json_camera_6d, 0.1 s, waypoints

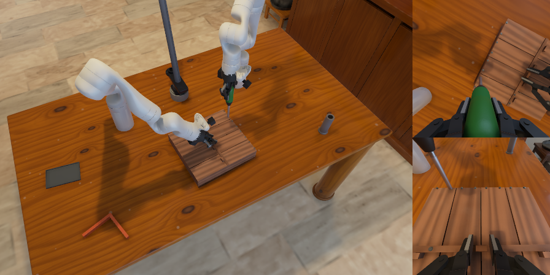R 23 4 1365, 55 18 81, 50 71 -50, 28. L 102 -198 1339, 1 58 82, -55 68 -48, 36. Camera 1966, 1 -58 -82
{"right": {"position": [0.023, 0.004, 1.365], "rotation": [0.668, -0.682, -0.297, 0.501, 0.708, -0.498], "gripper": 0.028}, "left": {"position": [0.102, -0.198, 1.339], "rotation": [0.835, 0.443, -0.327, -0.550, 0.685, -0.478], "gripper": 0.036}}

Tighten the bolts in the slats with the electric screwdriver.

{"right": {"position": [0.024, 0.005, 1.365], "rotation": [0.666, -0.684, -0.296, 0.504, 0.706, -0.498], "gripper": 0.028}, "left": {"position": [0.105, -0.202, 1.338], "rotation": [0.837, 0.438, -0.329, -0.547, 0.685, -0.481], "gripper": 0.000}}
